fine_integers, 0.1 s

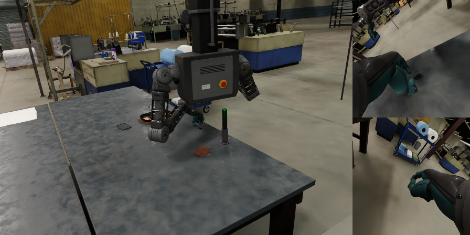R 647 -493 65, 8 -2 -100, 98 -20 8, 0, tips 33 78 94, 28 110 122, 6 40 64, -10 38 59. L 239 -36 19, 1 -1 -100, -38 92 -1, 8, tips 18 -30 106, 18 -64 108, 6 -44 74, -10 -41 66. Base. Camera -1380 630 772, 89 -28 -36, -32 -94 -8
64725,-49264,6461,23811,19492,825,0,3254,7813,9424,2840,10969,12159,591,4038,6437,-1034,3766,5904,23860,-3604,1942,-6158,30757,-203,823,1773,-3049,10634,1764,-6358,10780,631,-4386,7395,-1023,-4051,6610,0,0,0

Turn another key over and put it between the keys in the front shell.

64730,-49255,6459,23811,19491,825,0,3255,7819,9427,2844,10959,12164,589,4035,6431,-1037,3838,5927,23714,-3798,1344,-6293,30730,-509,797,1782,-3067,10632,1746,-6401,10773,627,-4401,7422,-1022,-4051,6620,-2,8,-3
